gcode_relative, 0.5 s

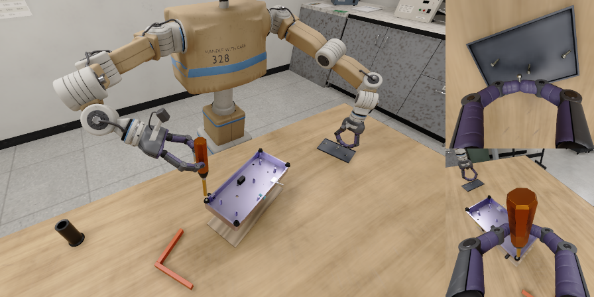R 540 -367 326, 43 75 -50, 87 -49 1, 22, tips 0 -19 145, 0 19 146. L 513 352 22, 2 -7 -100, -100 -6 -1, 0, tips 0 7 130, 0 -6 130. Base. Camera 911 -503 717, -65 35 -68, 49 87 -2

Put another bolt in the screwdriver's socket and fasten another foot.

T1 G91 G1 X0.0 Y0.3 Z0.2 A0.0 B0.0 C0.0 S7.1
T2 G91 G1 X-37.9 Y-30.0 Z23.7 A-5.8 B0.0 C10.9 S0.2
T2 M100 (thumb) 0.0 1.1 0.9
T2 M100 (index) 0.0 -2.3 1.4
